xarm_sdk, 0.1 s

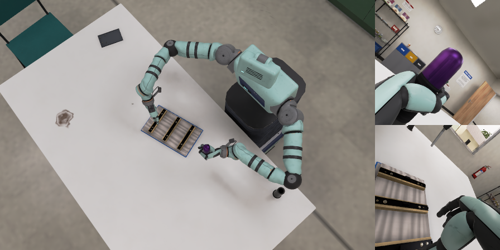R 576 -277 122, 0 0 -100, 40 92 0, 44, tips 13 1 105, 13 77 105, 5 37 63. L 534 41 277, 26 -96 9, -96 -27 -9, 0, tips 30 -51 88, 17 -29 67, 5 -26 64. Base. Camera 833 428 1909, -19 -29 -94, -76 64 -5
right.set_servo_cartesian([576.5, -277.3, 121.6, 179.9, 0.0, 156.4])
right.set_gripper_position(460)
right.move_thumb(12.9, 0.9, 104.6)
right.move_index(12.6, 77.2, 105.2)
right.move_middle(5.0, 37.0, 62.9)
left.set_servo_cartesian([534.3, 40.9, 276.8, -44.8, -82.8, 150.2])
left.set_gripper_position(0)
left.move_thumb(30.1, -50.7, 87.6)
left.move_index(16.5, -29.4, 66.6)
left.move_middle(4.7, -26.1, 64.0)
base.move(0.0, 0.0, 0.0)

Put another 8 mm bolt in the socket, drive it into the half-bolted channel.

right.set_servo_cartesian([576.4, -277.3, 121.9, 179.9, 0.0, 156.3])
right.set_gripper_position(463)
right.move_thumb(12.9, 1.0, 104.6)
right.move_middle(5.1, 36.9, 63.2)
left.set_servo_cartesian([534.2, 40.8, 277.2, -46.6, -83.0, 152.0])
left.move_thumb(28.1, -61.7, 81.6)
left.move_index(16.7, -36.3, 42.1)
left.move_middle(5.0, -37.3, 40.0)
base.move(0.0, 0.2, 0.0)
